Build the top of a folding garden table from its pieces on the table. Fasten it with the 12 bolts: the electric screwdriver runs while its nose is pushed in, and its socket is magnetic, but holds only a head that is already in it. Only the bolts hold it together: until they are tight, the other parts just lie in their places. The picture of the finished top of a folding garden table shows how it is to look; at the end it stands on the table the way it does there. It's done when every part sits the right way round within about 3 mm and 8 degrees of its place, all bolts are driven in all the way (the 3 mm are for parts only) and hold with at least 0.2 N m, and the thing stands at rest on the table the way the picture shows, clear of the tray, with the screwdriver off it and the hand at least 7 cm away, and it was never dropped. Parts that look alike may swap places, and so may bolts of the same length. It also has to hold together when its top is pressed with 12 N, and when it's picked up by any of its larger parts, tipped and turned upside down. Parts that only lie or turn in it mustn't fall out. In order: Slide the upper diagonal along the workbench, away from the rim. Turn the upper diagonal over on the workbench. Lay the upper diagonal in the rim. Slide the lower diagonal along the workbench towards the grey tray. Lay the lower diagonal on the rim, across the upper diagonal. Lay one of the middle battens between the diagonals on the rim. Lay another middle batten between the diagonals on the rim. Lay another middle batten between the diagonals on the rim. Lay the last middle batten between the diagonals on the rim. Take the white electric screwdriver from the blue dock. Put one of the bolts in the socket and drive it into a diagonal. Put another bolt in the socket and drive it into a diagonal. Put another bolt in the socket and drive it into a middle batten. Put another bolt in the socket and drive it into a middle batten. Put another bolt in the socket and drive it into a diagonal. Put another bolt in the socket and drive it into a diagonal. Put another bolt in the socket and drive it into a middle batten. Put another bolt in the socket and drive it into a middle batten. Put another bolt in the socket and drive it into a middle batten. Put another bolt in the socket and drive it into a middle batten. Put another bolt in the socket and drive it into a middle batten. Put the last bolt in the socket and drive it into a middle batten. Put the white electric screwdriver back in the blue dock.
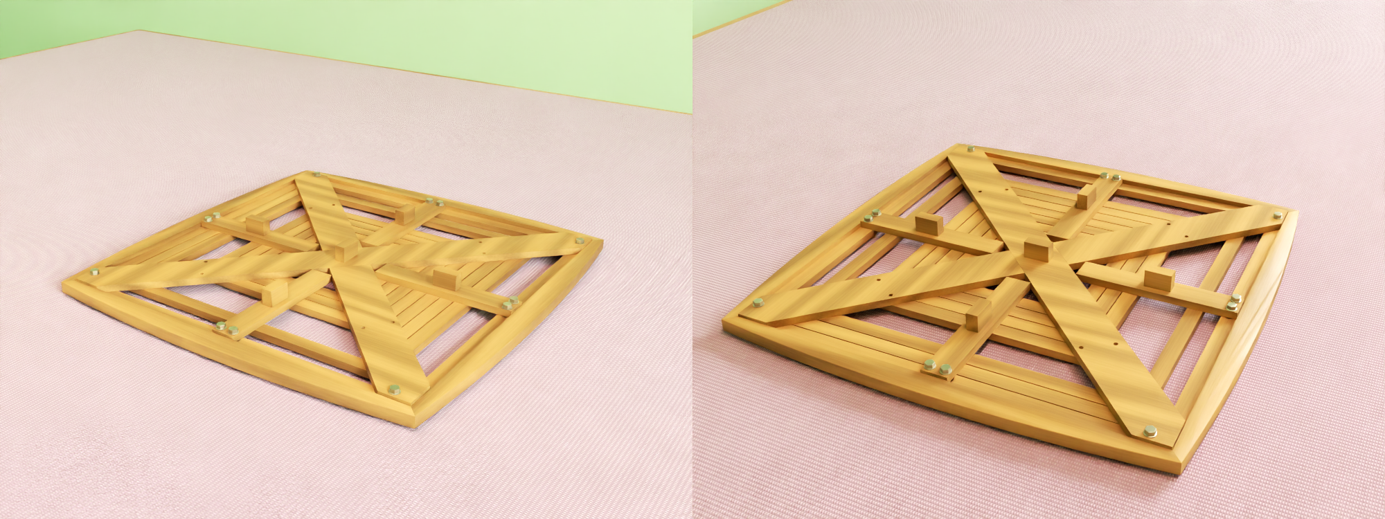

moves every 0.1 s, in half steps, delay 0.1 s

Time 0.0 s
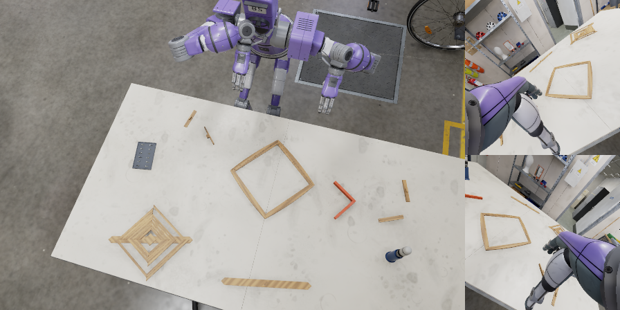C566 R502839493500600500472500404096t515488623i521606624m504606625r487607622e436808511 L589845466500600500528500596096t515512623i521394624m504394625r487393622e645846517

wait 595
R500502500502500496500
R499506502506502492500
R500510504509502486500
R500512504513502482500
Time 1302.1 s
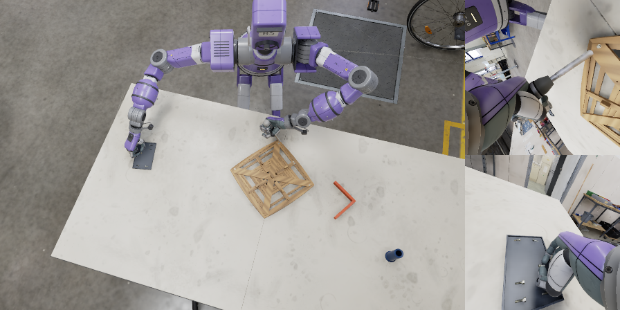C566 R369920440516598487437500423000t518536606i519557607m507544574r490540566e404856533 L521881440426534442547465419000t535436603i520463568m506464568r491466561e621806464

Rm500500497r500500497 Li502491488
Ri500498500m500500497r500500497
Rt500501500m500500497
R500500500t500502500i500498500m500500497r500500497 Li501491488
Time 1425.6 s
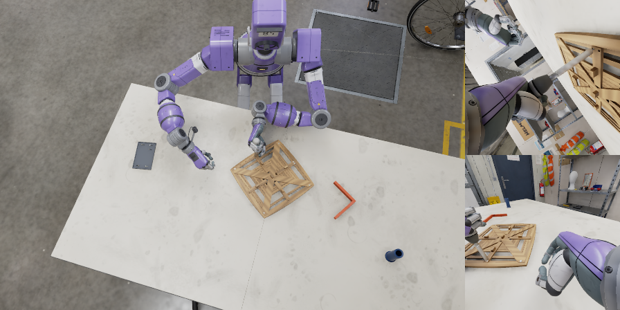C566 R464899418554582519532500405000t517536606i518558608m507544574r490540566e410863503 L525881418556507417583495556000t535436602i520462567m505463566r490465560e591878462

hold
hold
hold
hold
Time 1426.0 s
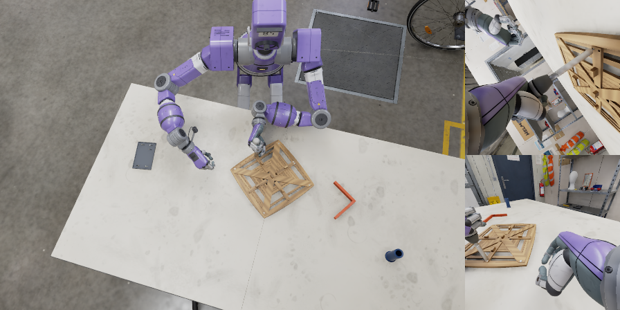C566 R464899418554582519532500405000t517536606i518558608m507544574r490540566e410863503 L525881418556507417583495556000t535436602i520462567m505463566r490465560e591878462

hold
hold
hold
hold
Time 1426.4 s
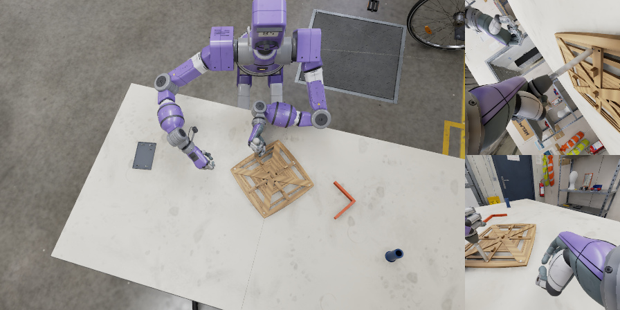C566 R464899418554582519532500405000t517536606i518558608m507544574r490540566e410863503 L525881418556507417583495556000t535436602i520462567m505463566r490465560e591878462

hold
L500502500
L500504500
L500506500r499493493
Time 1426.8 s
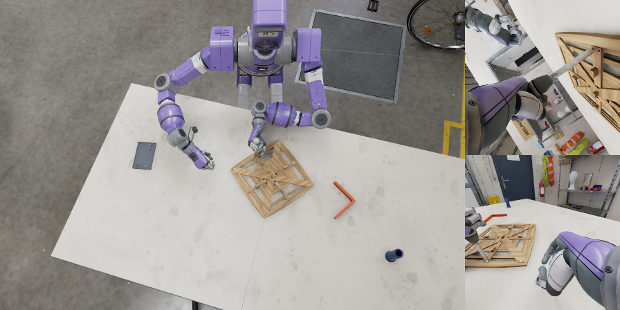C566 R464899418554582519532500405000t517536606i518558608m507544574r490540566e410863503 L525881418556507417583495556000t535436602i520462567m505463566r490465560e591878462

hold
L500506500
hold
L500506500
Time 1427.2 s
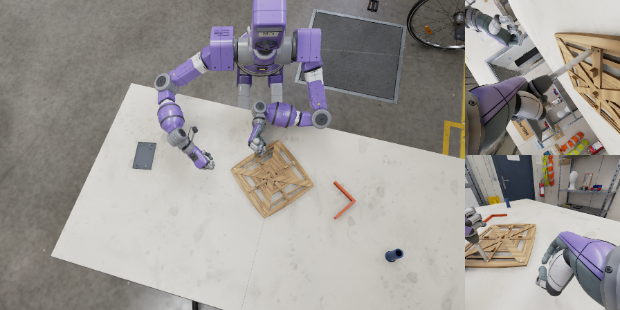C566 R464899418554582519532500405000t517536606i518558608m507544574r490540566e410863503 L525882418556507417583495556000t535436602i520462567m505463566r490465560e591878462

L500506500
Lr500492493
L500506500
hold
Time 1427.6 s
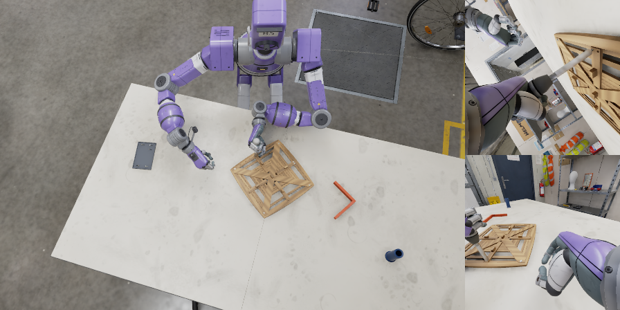C566 R464899418554582519532500405000t517536606i518558608m507544574r490540566e410863503 L525882418556507417583495556000t535436602i520462567m505463566r490465560e591878463

L500506500
hold
L500506500
hold
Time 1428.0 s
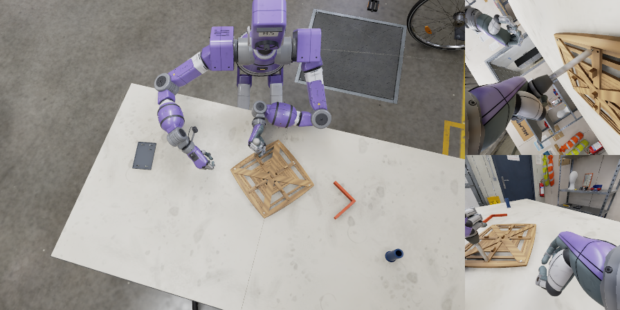C566 R464899418554582519532500405000t517536606i518558608m507544574r490540566e410863503 L525882418556507417583495556000t535436602i520462567m505463566r490465560e591878463

L500508500
Lr500492494
hold
Li501492491
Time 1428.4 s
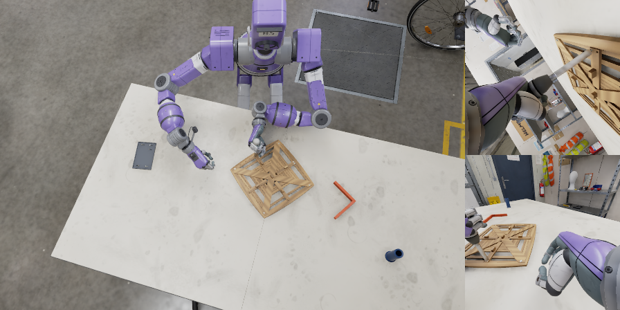C566 R464899418554582519532500405000t517536606i518558608m507544574r490540566e410863503 L525882418556507417583495556000t535436602i520462567m505463566r491465560e591878463

hold
hold
hold
hold
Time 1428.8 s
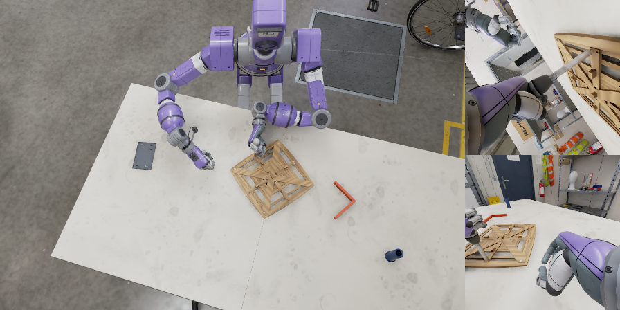C566 R464899418554582519532500405000t517536606i518558608m507544574r490540566e410863503 L525882418556507417583495556000t535436602i520462567m505463566r491465560e591878463

hold
Le478634644
Lr499493493
hold
